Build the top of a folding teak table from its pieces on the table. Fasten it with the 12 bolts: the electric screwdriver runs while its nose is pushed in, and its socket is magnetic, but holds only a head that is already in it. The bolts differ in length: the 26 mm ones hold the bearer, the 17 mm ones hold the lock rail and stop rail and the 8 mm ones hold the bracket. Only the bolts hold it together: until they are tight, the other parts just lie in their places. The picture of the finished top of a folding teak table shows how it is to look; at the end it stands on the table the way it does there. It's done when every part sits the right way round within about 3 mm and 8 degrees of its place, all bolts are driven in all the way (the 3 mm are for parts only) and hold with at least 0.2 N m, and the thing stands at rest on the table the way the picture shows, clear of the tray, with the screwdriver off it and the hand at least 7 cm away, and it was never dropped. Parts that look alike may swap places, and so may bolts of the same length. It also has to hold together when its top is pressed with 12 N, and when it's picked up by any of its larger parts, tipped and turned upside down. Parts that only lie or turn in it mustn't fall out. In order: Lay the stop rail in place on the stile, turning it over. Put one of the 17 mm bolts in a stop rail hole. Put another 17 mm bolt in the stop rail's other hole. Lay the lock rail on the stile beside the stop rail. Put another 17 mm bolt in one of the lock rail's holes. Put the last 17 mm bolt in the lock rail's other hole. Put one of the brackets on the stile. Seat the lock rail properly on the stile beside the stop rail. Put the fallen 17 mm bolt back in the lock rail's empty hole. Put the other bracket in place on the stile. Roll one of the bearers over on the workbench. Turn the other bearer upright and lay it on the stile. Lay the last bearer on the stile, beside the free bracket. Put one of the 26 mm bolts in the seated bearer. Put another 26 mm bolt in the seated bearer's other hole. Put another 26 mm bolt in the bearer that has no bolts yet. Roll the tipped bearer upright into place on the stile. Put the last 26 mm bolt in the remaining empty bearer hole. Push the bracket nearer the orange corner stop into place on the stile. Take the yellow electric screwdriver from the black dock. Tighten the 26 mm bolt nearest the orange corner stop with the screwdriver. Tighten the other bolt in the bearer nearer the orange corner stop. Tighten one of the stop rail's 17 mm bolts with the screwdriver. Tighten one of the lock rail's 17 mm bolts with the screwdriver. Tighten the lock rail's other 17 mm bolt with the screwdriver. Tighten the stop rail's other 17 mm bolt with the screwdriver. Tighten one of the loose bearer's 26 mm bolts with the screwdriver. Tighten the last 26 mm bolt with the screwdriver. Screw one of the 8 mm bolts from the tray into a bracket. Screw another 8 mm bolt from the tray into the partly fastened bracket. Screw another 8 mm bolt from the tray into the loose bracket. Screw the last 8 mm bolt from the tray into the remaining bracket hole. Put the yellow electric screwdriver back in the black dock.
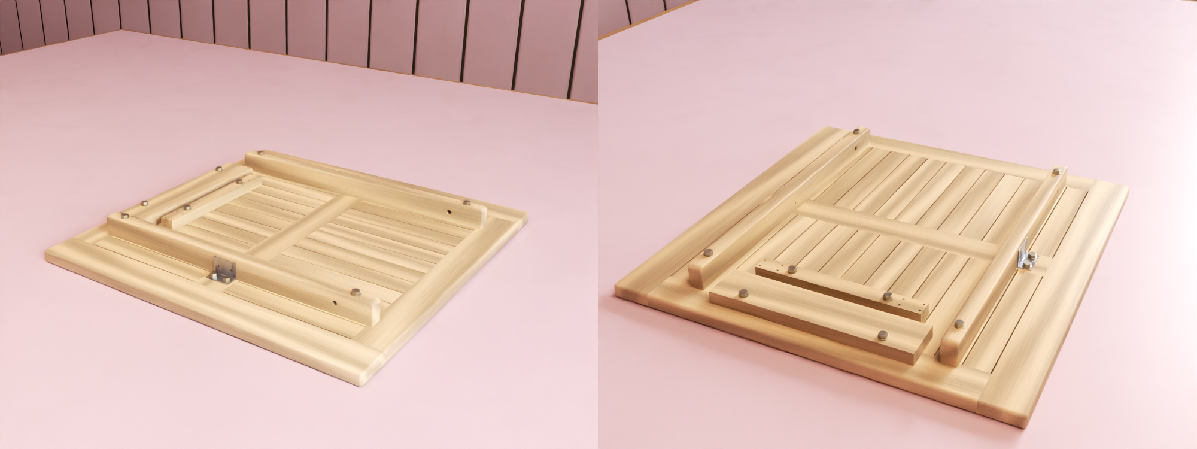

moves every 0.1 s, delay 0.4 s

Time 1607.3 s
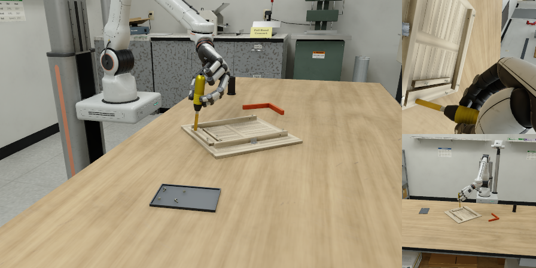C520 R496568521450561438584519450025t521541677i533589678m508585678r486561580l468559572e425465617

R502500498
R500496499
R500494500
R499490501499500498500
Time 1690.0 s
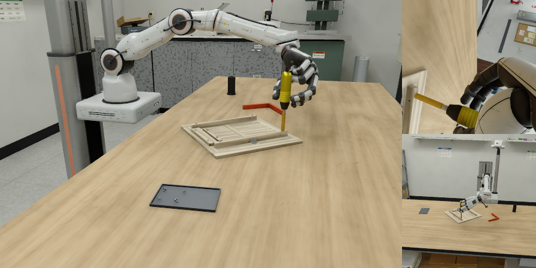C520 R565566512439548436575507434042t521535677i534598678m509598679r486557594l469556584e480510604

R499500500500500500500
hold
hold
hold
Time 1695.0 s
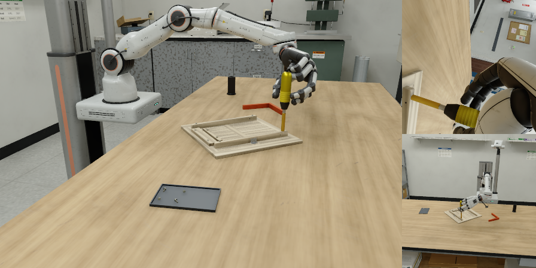C520 R565565513442548434575501434043t521535677i533599679m509598678r486557592l469556583e479507605

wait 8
R499499501
R500499501
hold
R500499501
hold
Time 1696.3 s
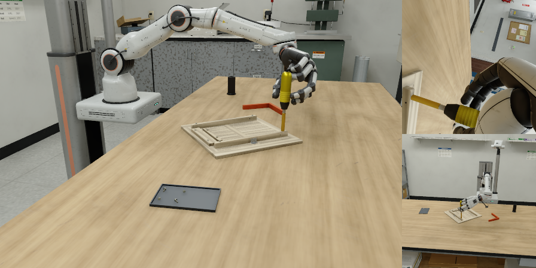C520 R565565513442548434575501434042t521535677i533598678m509598678r486557593l470556585e479507605

hold
hold
Ri500501500
Rt500505500i500496500m500495500
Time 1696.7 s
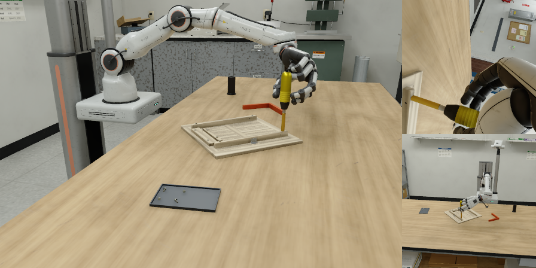C520 R565565513442548434575501434042t521535677i533598678m509598678r486557593l470556585e479508606

hold
Rt500505500
Rt500504500i500496500m500495500
Rt500504500i500496500
Rt500504500m500495500
Rt500501500i500501500m499500500
Rt500505498i500499499m500499499r500501499l500500499
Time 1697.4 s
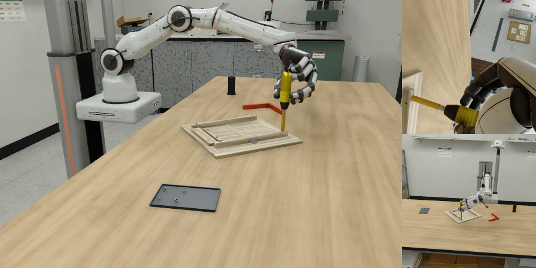C520 R565565513442548434575501434033t522539677i533594678m509593678r486557593l470556585e479508606

Rt500509497i500497499m500497498r500500496l501500496
Rt501510497i499496499m500495498
Rr500500496l501501496
Ri499496499r500500496l501501496
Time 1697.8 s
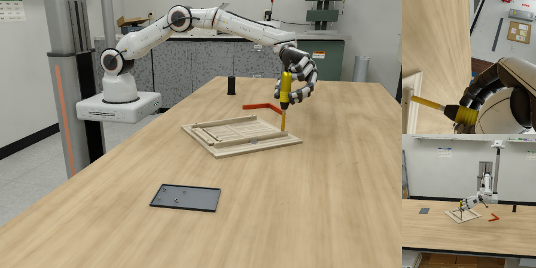C520 R565565513442548434575501434029t522540677i534592678m509590678r486557593l470556585e479508606

Rr500500496
Rr500501496l500501497
Rr499501496l500501497
Rr499501496l500501497
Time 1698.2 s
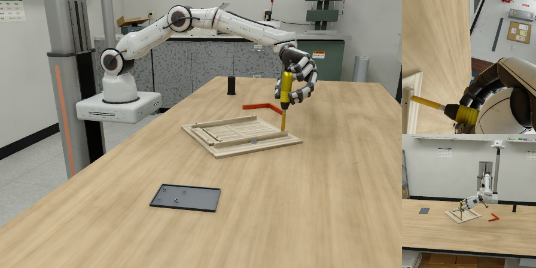C520 R565565513441548434575501434028t522542676i533592678m509590678r486557590l470556581e479508606

Rr499501496l500501497
Rt500508498l500501497
Rr500502498l500501498
hold
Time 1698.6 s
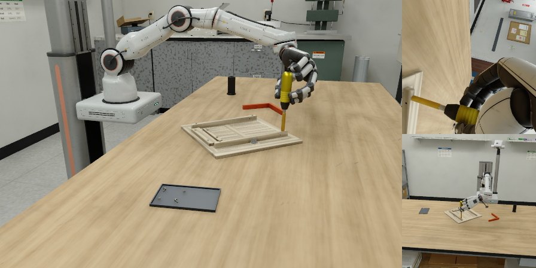C520 R565565513441548434575501434028t522542676i533592678m509590678r486557584l470557576e479508606

Rr500502499
Rr499502499
hold
hold
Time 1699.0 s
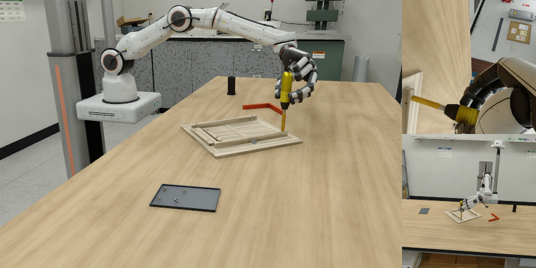C520 R565565513441548434575501434028t522542676i533592678m509590678r486559580l469559573e479508606

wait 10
R498498499504500496500
R497497498509500492500
R496498498509500491500
R497499499506500493500
R498500500504500496500
R498500501502500498500
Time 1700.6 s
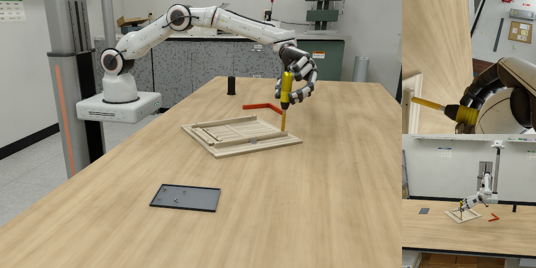C520 R565565513443552436575501434028t521542676i533592678m509590677r485561580l469559572e479506605

hold
hold
hold
hold
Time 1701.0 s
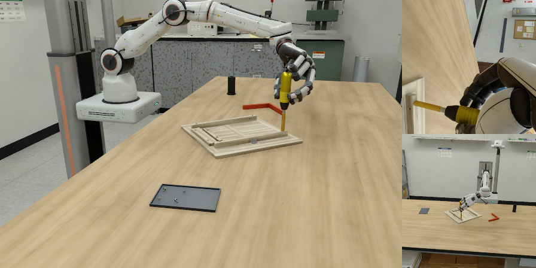C520 R564565513448562441575500434027t520542676i533592677m509590677r485561580l469559572e475502604

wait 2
R498501501500500498500
R493501501499500495500
R488501502499500491500
R484500503498500487500
R482501504498500485500
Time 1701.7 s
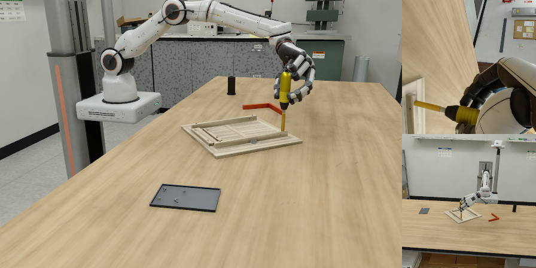C520 R564565513449562441575499434027t520542676i533592677m509590677r485561579l469559572e475501604

R481502504498500485500
R482503504498500486500
R485504503498500488500
R488503502499501491500
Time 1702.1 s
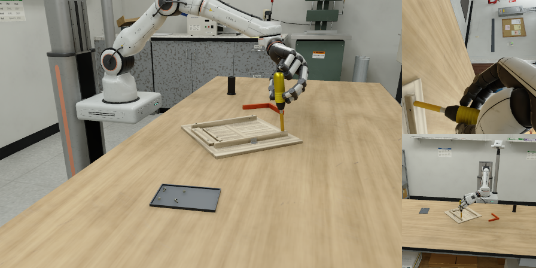C520 R560565514458567438574486434027t520542676i533591677m509590677r485561580l469559572e468492606

R493500501500501495500
R497497501
R499494501500500500500
R499490501500500501500
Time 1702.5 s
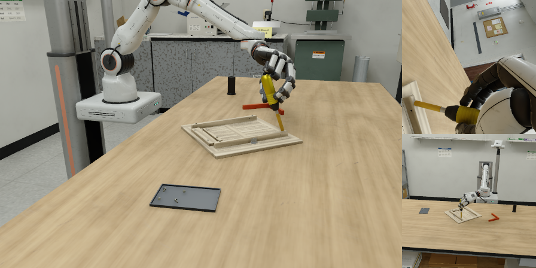C520 R554567515472571436570469436027t520542676i533592677m509590677r485561579l469559572e459483608

R502486500501500504500m500497499
R506485499501500507500t500509498
R510485498502500509500
R511486498502500510500
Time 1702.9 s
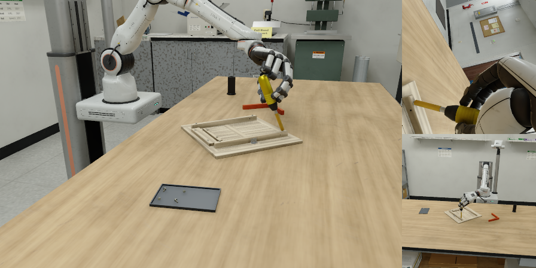C520 R553566515474572436569467435027t521542676i533592677m509590677r485561580l469559572e457481609

R506491499
hold
hold
hold
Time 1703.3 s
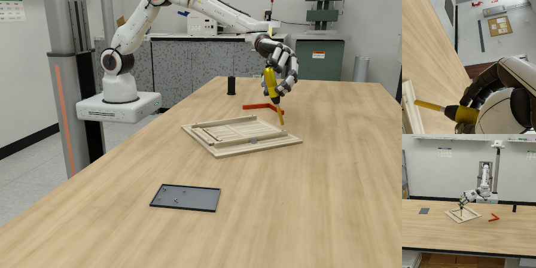C520 R556560515466570438572477434027t521542676i533592677m509590677r485561580l469559572e459483609

hold
Rt499508498
hold
hold
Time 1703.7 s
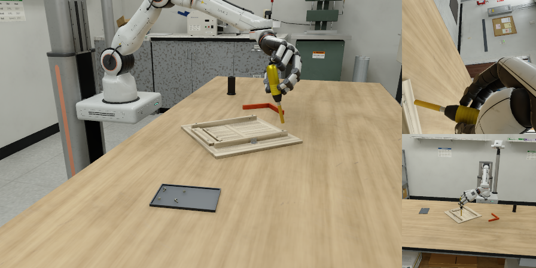C520 R557559514463569438572479434027t522542676i533592677m509590677r485561580l469559572e461485608

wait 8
Rt499508498
hold
hold
hold
hold
hold
Rt498508498
hold
hold
Rt499508498
hold
hold
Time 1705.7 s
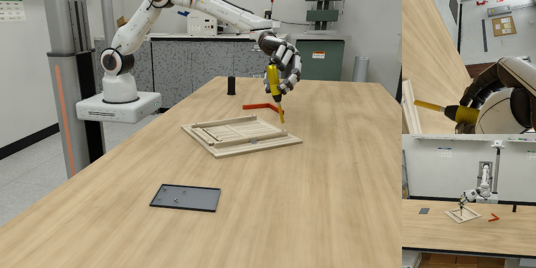C520 R557559514464569438572479434027t521542676i533592677m509590678r485561580l469559572e461485608

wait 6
Rm500496498
hold
Rt500508498
Ri500497500
Rm500496499
hold
hold
hold
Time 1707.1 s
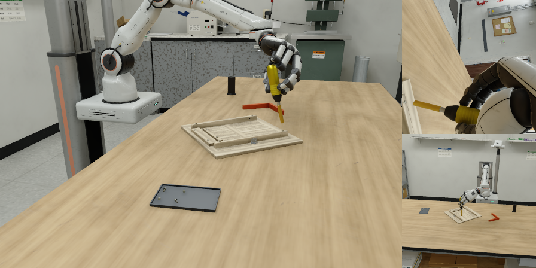C520 R557559514464569438572479434027t520542676i533592677m509590677r485561580l469559572e461485608

hold
hold
hold
hold
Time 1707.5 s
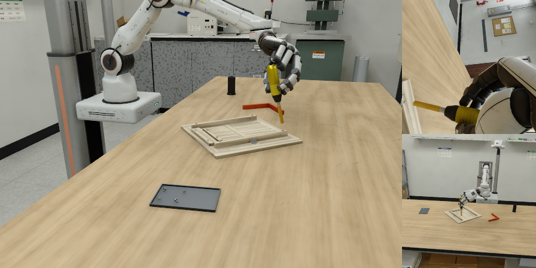C520 R557559514464569438572479434027t521542676i533592678m509590678r485561580l469559572e461485608

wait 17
Ri499497499
hold
hold
hold
hold
hold
hold
hold
hold
hold
hold
hold
hold
hold
hold
R497498498t500514496i499494498m499493497r500500501
R493497495500502499500t501522493i499490497m499489495
R485495489500505496500t501523493r500501500
R478494483499508494500i499489497m500488495
R471494476499510492500
R466494472499512491500r500500499
R462494470499514490500i498490497
R462496470498514490500
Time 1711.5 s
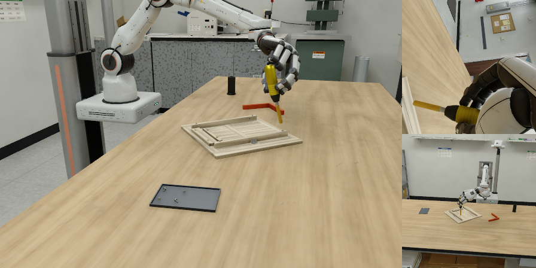C520 R554558512463570439570477432026t521543676i534591678m509590677r486561580l469559573e460484607

R462498469498514490500
R462500470499514490500
R462502470498514490500t502523493
R463503470498513490500
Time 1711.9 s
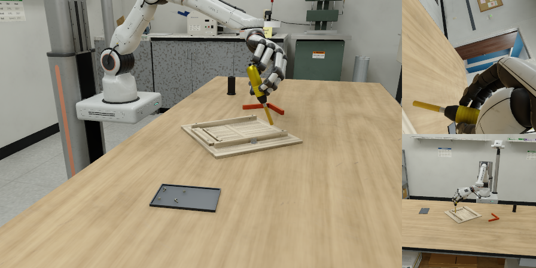C520 R540557501463575445553468421026t521543676i534590677m509589677r486561580l469559572e455481604

R463504470498513491500
R463504471498514491500
R462506471498514490500
R463507471499513490500
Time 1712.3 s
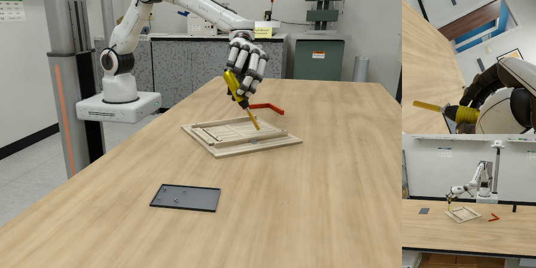C520 R525557489464579450532461414026t520543676i533590677m509589677r486561580l469559572e450480600

R463508471499513490500
R463508470498513491500
R464509471498513491500
R465511472498513491500
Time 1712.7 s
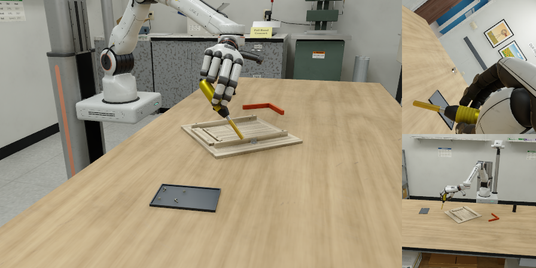C520 R507561474468584456504455411026t521543676i533590677m509589677r486561580l469559572e447481594

R464513472498513490500
R464514473498513490500
R465515474498513491500
R467517475498512492500
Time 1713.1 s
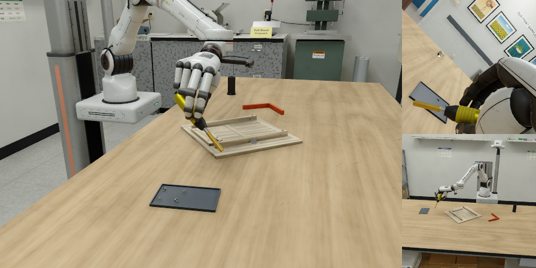C520 R491565461473588461480455413026t521543676i533590677m509589677r486561580l469559572e445483587

R470516478498511493500
R474514482499509493500
R482510488499506495500
R489507493499504498500
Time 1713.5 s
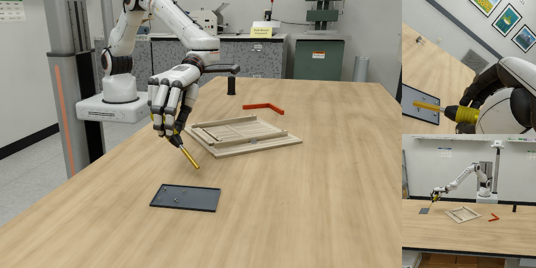C520 R475573449479591464456459420026t520543676i533590677m509589677r486561580l469559572e442488578

R495503497499502499500
hold
hold
R500498502
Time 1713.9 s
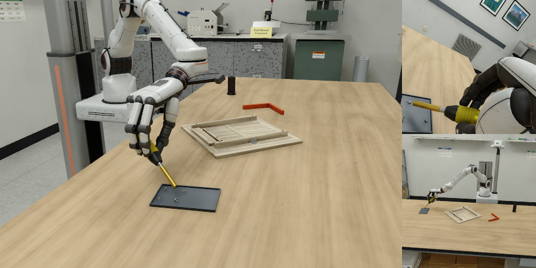C520 R465580440484593466441463428026t520543676i533590677m509589677r486561580l469559572e441493571

hold
hold
hold
hold
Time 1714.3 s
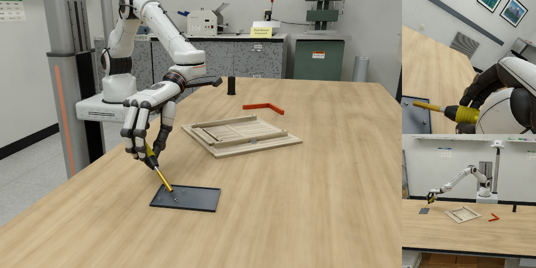C520 R463581439484592465440463429026t520543676i533590677m509589677r486561580l469559572e440494570

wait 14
Rt503523493
hold
R499502502497500498500
R499506504495501497500
R499509505494501496500
R499508505494501496500
R499507504495501497500
R500504502
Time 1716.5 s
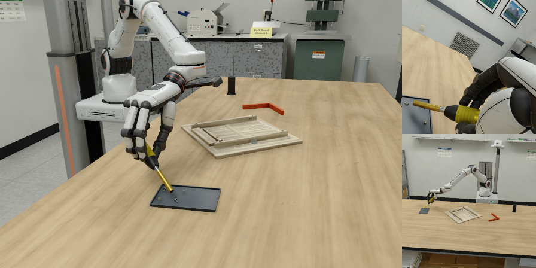C520 R463582439485592464439463430026t521543676i533590677m509589677r486561580l469559572e440494570

R500503501
R500502501
R499501501
R499500501
